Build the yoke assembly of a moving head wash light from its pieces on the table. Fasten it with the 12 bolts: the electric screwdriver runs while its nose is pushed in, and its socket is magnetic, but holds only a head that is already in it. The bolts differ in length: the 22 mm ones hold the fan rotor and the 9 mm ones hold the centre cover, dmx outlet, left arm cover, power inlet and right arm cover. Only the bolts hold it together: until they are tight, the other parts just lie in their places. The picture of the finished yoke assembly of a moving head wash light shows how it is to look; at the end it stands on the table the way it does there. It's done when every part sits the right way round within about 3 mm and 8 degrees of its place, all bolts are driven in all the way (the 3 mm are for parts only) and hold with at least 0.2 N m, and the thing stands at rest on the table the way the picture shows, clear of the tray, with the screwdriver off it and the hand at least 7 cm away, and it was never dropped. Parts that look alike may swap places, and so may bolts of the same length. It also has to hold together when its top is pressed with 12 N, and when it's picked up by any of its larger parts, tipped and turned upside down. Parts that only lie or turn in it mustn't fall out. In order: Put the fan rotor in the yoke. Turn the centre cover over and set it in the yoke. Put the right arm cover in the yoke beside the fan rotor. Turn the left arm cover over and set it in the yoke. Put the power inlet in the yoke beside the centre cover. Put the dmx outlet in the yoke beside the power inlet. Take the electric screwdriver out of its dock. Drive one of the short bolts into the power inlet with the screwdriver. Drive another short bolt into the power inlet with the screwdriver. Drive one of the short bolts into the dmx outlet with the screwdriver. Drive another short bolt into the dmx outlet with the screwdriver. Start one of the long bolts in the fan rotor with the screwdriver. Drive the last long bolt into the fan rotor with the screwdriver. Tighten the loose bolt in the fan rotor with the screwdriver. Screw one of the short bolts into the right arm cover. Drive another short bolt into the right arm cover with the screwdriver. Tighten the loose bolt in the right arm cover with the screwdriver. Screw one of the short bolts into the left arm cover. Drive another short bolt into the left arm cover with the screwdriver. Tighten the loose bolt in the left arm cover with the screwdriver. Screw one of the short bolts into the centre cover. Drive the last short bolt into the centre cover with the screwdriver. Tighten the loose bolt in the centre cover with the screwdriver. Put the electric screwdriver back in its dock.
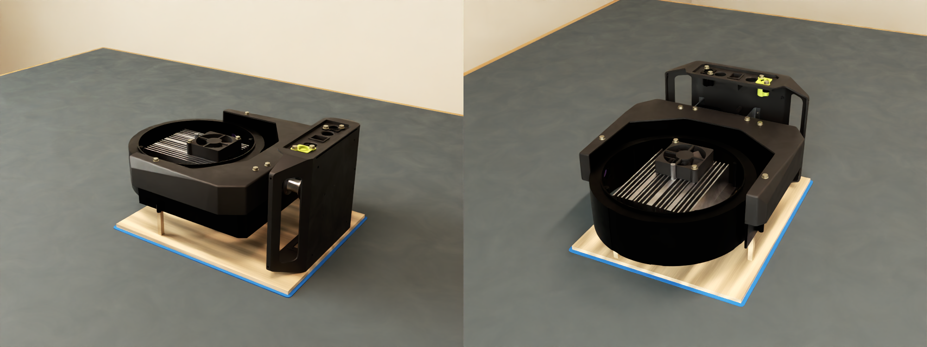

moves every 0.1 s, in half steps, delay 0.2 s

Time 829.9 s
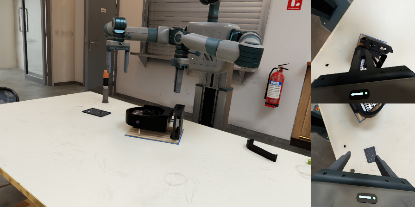C515 R450554609501600499421500439098e429498691 L539566562499600498532498405017e607510509

L616502428501442498500
L615500427500442500500
L618500429500442500500
L624500431500440500500
L628498435503440499500
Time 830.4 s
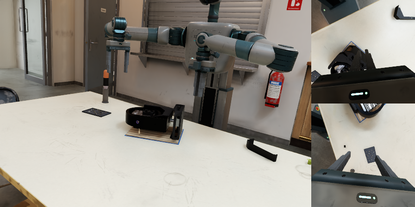C515 R450554609501600499421500439098e429498691 L563566546499600498569499428017e640510506

L628498435502440501500
L626500436500442500500
L618512439500442500500
L609526444501442498500
L598546450501440498500
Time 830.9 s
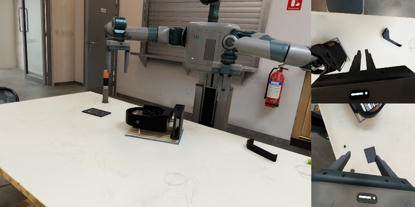C515 R451554609500600499421500439098e429498691 L590567532499600499593500464017e675507515

L589560455500440500500
L580576459500440500500
L573590465500442500500
L564600470500444500500
L557604471500446500500
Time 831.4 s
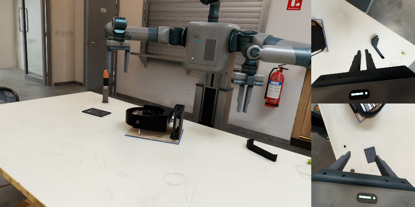C515 R451554609500600499421500439098e429498691 L609578521500600500600500507017e695507526

L550596472498452499500
L543582478498460499500
L532560484498470499500
L522544490500480500500
L511526494499488502500
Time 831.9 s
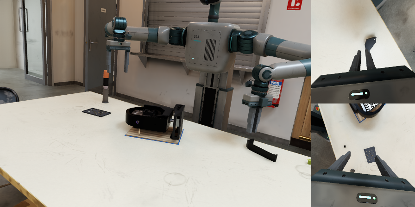C515 R451554609500600500421500439098e429498691 L620599515500600501591500542017e701510531

hold
hold
hold
hold
hold
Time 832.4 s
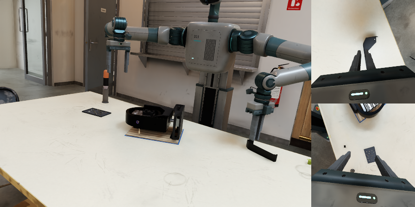C515 R451554609500600500421500439098e429498691 L622603514499600501587500548017e701510531

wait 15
L500502504e492498494
L498510510
L495522515501500498500
L494532517
R501498503 L493538515
L496540509
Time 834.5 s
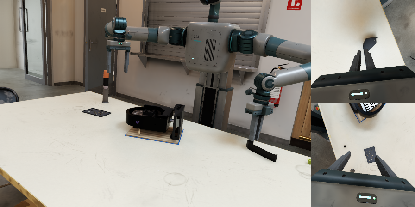C515 R451554609500600500421500439098e429498691 L621606515500600501587500548017e700511530

L499536506
L500530504
L501522503
hold
hold
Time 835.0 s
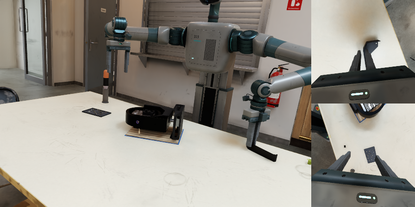C515 R451554609500600500421500439098e429498691 L621614517500600501587499548017e698514529

hold
L501498503500502500483
hold
hold
hold
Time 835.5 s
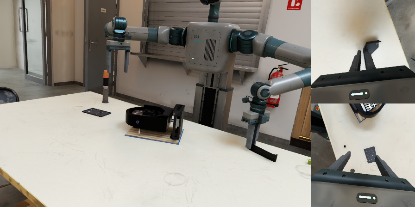C515 R451554609500600500421500439098e429498691 L621615517500600501588499548002e698514529

hold
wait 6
R501498503500500500460
R509498495499498497460 L500490500
R519498487496498494460 L500478500
R537498466490494484473 L496454500499498502500
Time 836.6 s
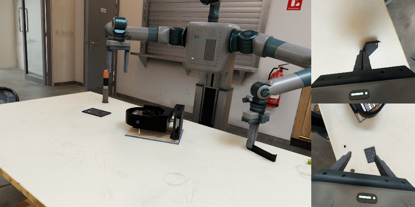C515 R451554609500600500421500439062e429498691 L621615517501600501588499548001e698514529

R558496445482492476500 L491432500500498504500
R580494426476488465500 L473416501508494512500
R597490412473488459500 L456412504516490523500
R606488403470486455500 L429408505524486533500
R609484396468486455500e504536453 L407406506531482543500
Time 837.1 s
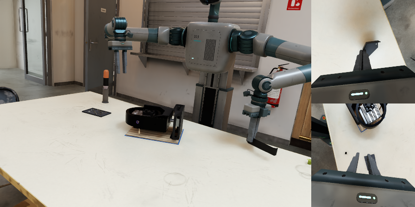C515 R461553599516598490424505435031e429502686 L618603517496600503587502549001e700510531

R612482393466486454500 L392400506535480549500
R613480391466486454500 L387396506538478552500
R612480393464486453500 L388392509540478553500
R611476392463488455500 L390390509541478554500
R610476394462488454500e520574437 L391388508542480552500
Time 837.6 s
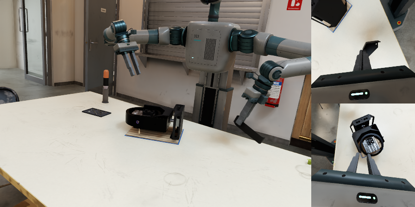C515 R484550577548584473435513425031e431511674 L598583518464591523577514563001e701506531

R611478397462490454500 L394386502543482550500e481512485
R611482397461492456500 L394386500543484550500
R609480396461494456500 L395384498546484549500
R606480397460494458500 L394386500548486548500
R605476400460494458500 L394384502548488548500
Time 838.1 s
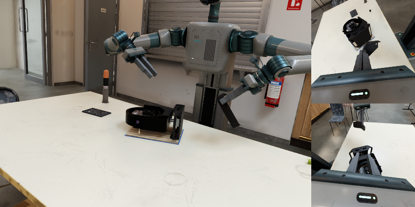C515 R507546554573555460446512417031e436527660 L575559518432561540561518577001e697508528

R599476407460496458500 L396386501547490546500
R592478414461496460500 L403390502546490545500
R577480427466498465500 L414404500540490538500e449546477
R563482439472498470500 L428420503533492533500
R547484455479498477500 L446442502524494524500
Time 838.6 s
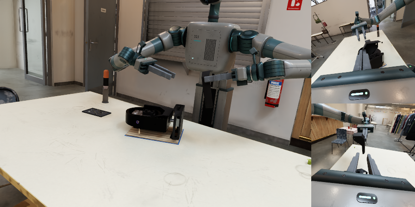C515 R528542533587518453452503412031e452550645 L554536518415520548550507586001e687517523

R534488469485498484500 L462460502519496517500
R521492483491500491500 L479476503510498511500
L489488504
hold
hold
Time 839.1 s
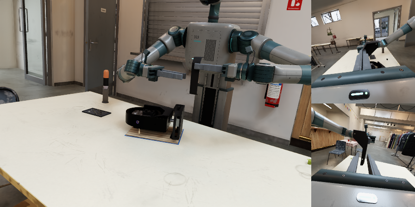C515 R536540525589501454454498411031e462558638 L545526517411501546546500589001e683522521

hold
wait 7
R505496498
R513494491500498500500
R524494482500496500500
R530494477
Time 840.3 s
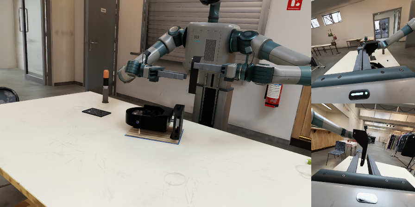C515 R536540525588500453453498412031e462559638 L545526517411499546546501589001e682523521

R534496478
R530496483
R524496491
hold
hold
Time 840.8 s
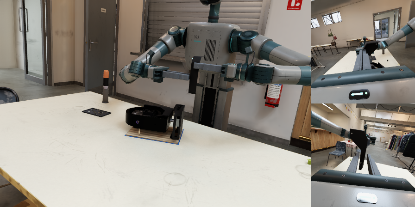C515 R543539519589500455455498411031e466558631 L545526517411499546546501589001e682523521

hold
R501498503500498500485
hold
hold
hold
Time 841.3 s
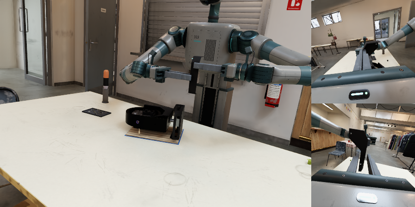C515 R544539519589500455455498411031e467558630 L545526517411499546546501589001e682523521

R498498504
hold
hold
R499498502498500499497
hold
hold
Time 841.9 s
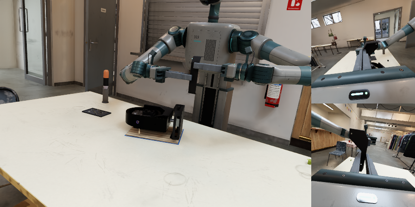C515 R544539519590500455455498410019e467558630 L545526517411499546546501589001e682523521

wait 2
L499496506502502501516
hold
R498498504500500500500
hold
L501498503
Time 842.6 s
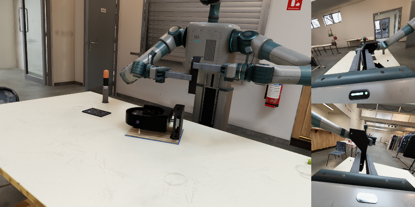C515 R544539519590500455455498411018e467558630 L545525517411499546546500589017e682523521

L508498497
L518498490
L532498482
L543498478
L544498480
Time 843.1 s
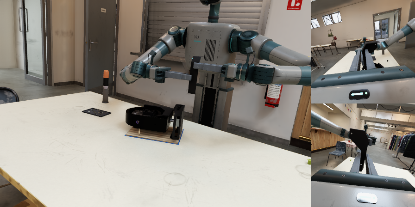C515 R544539519589500455455498411018e467558630 L546525517411499546546500589017e683523521

L535498485
L521498492
hold
hold
L501498503
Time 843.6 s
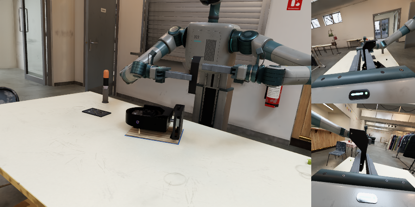C515 R544539519589500455455498411018e467558630 L554526512411499546546500589017e687521524

hold
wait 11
R497494503501500503500 L505502502499500497514
R488490503503500508500 L517510501496500494500
R472486505508500521500 L538524500493498486500
R451486506513498534500 L559538496490498478500
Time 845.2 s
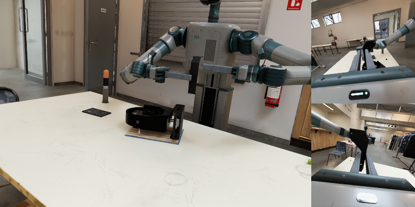C515 R544539519589500455455498411018e467558630 L554526512411499546546500589026e688521524

R427492506515498549500 L581556491488498468500
R406502508519496559500 L601572486486498463500e551448528
R393514508522496567500 L612582485484498458500
R389522511525496571500 L620588487482498457500
R396534512526494573500 L623588486482500457500
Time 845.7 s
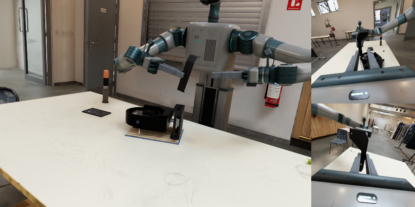C515 R531538519585531458458494409018e453533628 L569537510412520544545498589031e699511530

R405548512527494572500 L622588483483500455500
R420566512529492572500 L624586479483498455500
R433586516529492572500 L624584479483498455500
R446600517529492572500 L627582481482498457500
R455610517529492571500 L629580482482498457500
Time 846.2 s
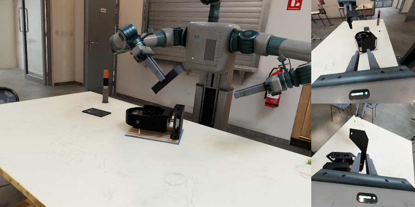C515 R511548521559576472466492406018e451509620 L595556505423551539542496590031e709502537

R463610514528490568500 L629580482482498457500
R466606511526490563500 L627580481482496457500
R472594509521492551500 L625578480480496456500
R477582507515494540500 L626580483480496456500
R486570507510496526500 L626578483480496456500
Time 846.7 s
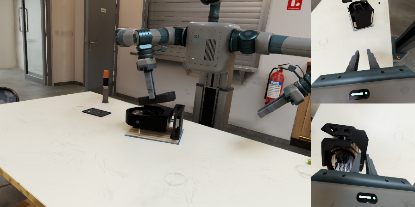C515 R502571524516598494476498403018e462503607 L622573501442576529539495592031e715496544

R492564507506498516500 L628580484480494456500
R495554506503500508500 L629580482480494456500
R496544505500500504500 L627582477480496458500
R499528502 L622576474480496458500
L615568475481496460500
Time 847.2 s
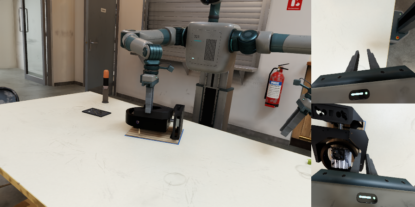C515 R500584524501600500478500403018e467507603 L646589497465592517534496594031e718493548

L605556482483496464500
R501498503500500500500 L590544486485496469500
R500498504 L570534492489498475500
L549526494490498482500
L529516498
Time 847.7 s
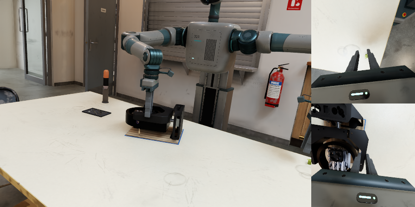C515 R500588524500600500478500402018e468509603 L669604492491599504531499595031e718492548

hold
hold
L501498503
L499498502
hold
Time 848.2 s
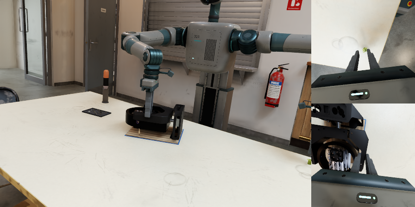C515 R500588524500600500478500402018e468509603 L676608491499600500530500595031e718492548

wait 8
R499500506497500501500
R500502511
R496504514495498502500
R493502515495500502500
R494500513495500502500
R497500512496502500500e490494507
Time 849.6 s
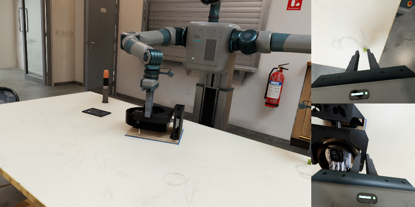C515 R499589525499600498478498402018e466509605 L676608490498600500530500595031e718492548

R500498511496502500500
R500498509
R500498509497502501500
R501500507497502501500
R501500507
